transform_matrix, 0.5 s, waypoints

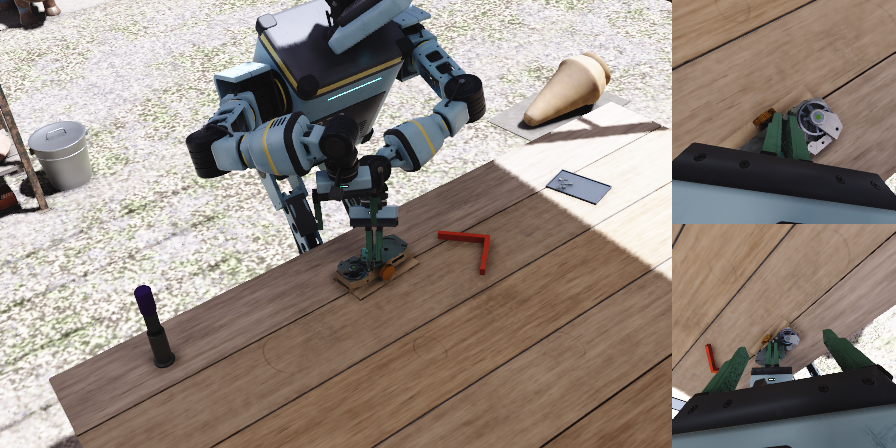R 556 -302 267, 0 0 -100, -51 -86 0, 104. L 498 -197 69, 41 -35 -84, -70 -72 -5, 8. Base. Camera 1666 -995 1288, -67 40 -62, 57 82 -8
right matrix: 0.862 -0.507 -0.005 0.556 -0.507 -0.862 -0.001 -0.302 -0.004 0.003 -1.000 0.267; gripper: 0.104
left matrix: 0.587 -0.697 0.413 0.498 -0.607 -0.716 -0.345 -0.197 0.536 -0.048 -0.843 0.069; gripper: 0.008
base: 0.000 0.000 0.000

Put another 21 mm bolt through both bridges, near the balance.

right matrix: 0.862 -0.506 -0.003 0.556 -0.506 -0.862 0.007 -0.302 -0.006 -0.005 -1.000 0.268
left matrix: 0.588 -0.697 0.411 0.499 -0.606 -0.716 -0.346 -0.197 0.535 -0.045 -0.843 0.066; gripper: 0.000
